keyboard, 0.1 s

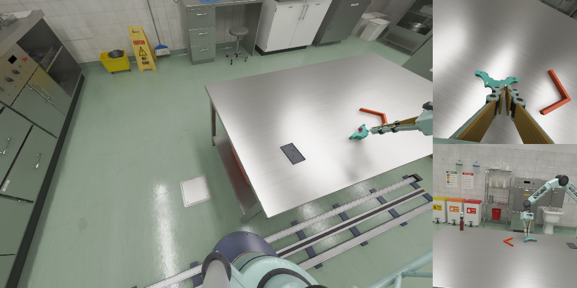R 872 605 503, -20 88 44, 79 -12 61, 6. Base. Head 38 56. Camera 666, 0 83 56, 100 0 0

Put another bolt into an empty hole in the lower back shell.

> f1 x6
